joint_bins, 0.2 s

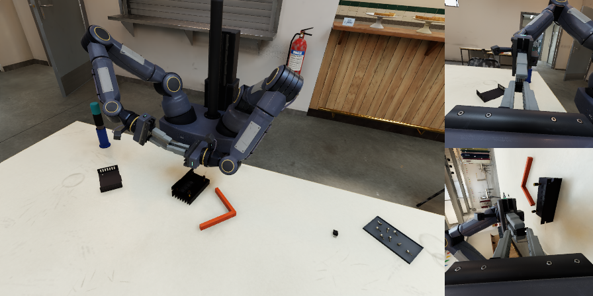R joints 30 40 37 112 41 41 -33, 427 -7 916, 0 93 -36, 1 -36 -93, 28. L joints 18 49 11 109 70 70 25, 430 15 908, 1 -100 4, -100 -1 -1, 13. Torso joints 430. Base. Camera 1065 396 1420, -78 -24 -57, -33 94 6

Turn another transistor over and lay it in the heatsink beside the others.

128 128 128 128 128 128 128 56 128 128 128 128 128 128 128 20 128 128 128 128
